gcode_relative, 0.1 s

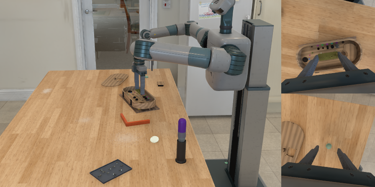R 455 -622 825, 0 1 -100, -100 0 0, 80. L 514 -151 836, 0 0 -100, -33 94 0, 83. Base. Camera 563 1777 1562, -3 -93 -36, -100 3 -1

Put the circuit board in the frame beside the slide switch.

T2 G91 G1 X0.2 Y-0.5 Z-3.9 A0.0 B0.0 C0.0 S77.3
